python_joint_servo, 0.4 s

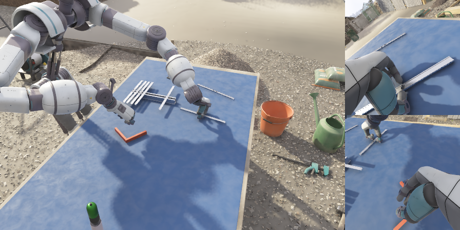R joints 74 76 -76 127 68 -49 66, 505 -228 117, -34 45 -83, 93 1 -37, 12, tips 21 42 153, 33 74 155, 9 74 154. L joints 98 6 -109 49 60 -90 131, 873 85 -1, 1 4 -100, -20 -98 -4, 11, tips 24 -36 133, 26 -81 135, 9 -54 93. Torso joints 485. Base. Camera 1078 -1231 968, -24 77 -59, 95 30 2
right.servo_j([1.286, 1.326, -1.318, 2.219, 1.186, -0.863, 1.154])
right.gripper.move(0.012)
right.move_thumb(0.021, 0.042, 0.153)
right.move_index(0.033, 0.074, 0.155)
right.move_middle(0.009, 0.074, 0.154)
left.servo_j([1.708, 0.103, -1.902, 0.859, 1.054, -1.566, 2.290])
left.gripper.move(0.011)
left.move_thumb(0.024, -0.036, 0.133)
left.move_index(0.026, -0.081, 0.135)
left.move_middle(0.009, -0.054, 0.093)
torso.move(0.485)
base.move(0.000, 0.000, 0.000)

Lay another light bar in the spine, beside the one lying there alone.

right.move_thumb(0.021, 0.041, 0.154)
right.move_middle(0.009, 0.074, 0.155)
left.servo_j([1.709, 0.105, -1.901, 0.862, 1.054, -1.567, 2.290])
left.gripper.move(0.004)
left.move_thumb(0.024, -0.041, 0.133)
left.move_index(0.027, -0.075, 0.135)
